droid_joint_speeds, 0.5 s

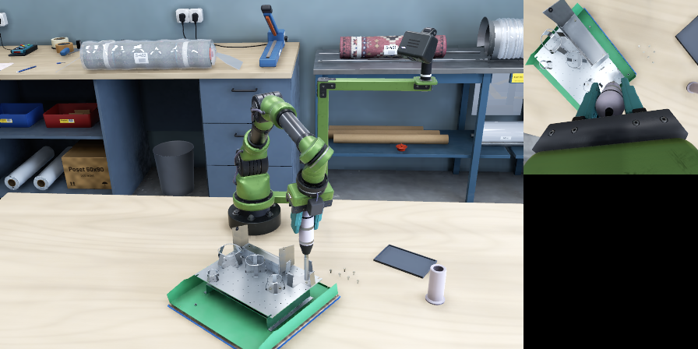R joints -22 36 3 61 -47 127 -44, 405 183 235, -29 -13 -95, -42 91 0, 38. Camera 1553 246 907, -90 -13 -42, -12 99 -4

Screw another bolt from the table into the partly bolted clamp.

[-0.07, 0.00, -0.05, -0.31, -0.35, 0.56, -0.33, 0.70]
